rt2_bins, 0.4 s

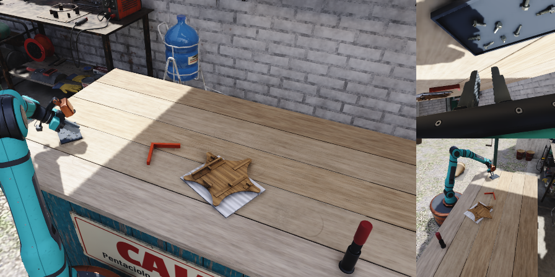R 640 384 812, 53 -53 -66, 71 71 0, 20. Base. Camera -267 -667 1732, 73 32 -61, 41 -91 2

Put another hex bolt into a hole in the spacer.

0 129 153 117 117 117 140 208 128 128 128
